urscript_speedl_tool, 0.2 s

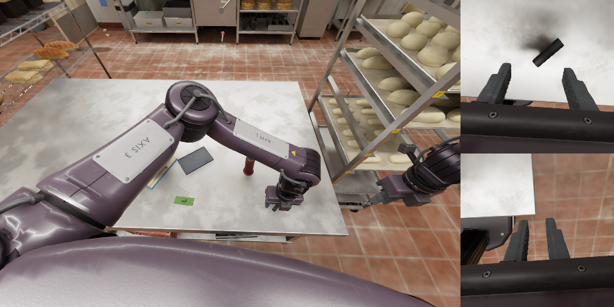R 448 500 178, 0 100 0, 100 0 0, 20. L 172 635 208, -1 100 1, 100 1 -5, 62. Base. Head 10 55. Camera 693, 0 82 57, 100 0 0

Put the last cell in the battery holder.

speedl(in_tool([0.000, 0.000, 0.000, 0.00, 0.00, 0.00]), a=5) # right
rq_move(208) # right
speedl(in_tool([0.007, 0.011, 0.004, -0.01, 0.00, 1.58]), a=5) # left
rq_move(110) # left
set_base([0.000, 0.000, 0.00])
set_head([0.00, 0.00])
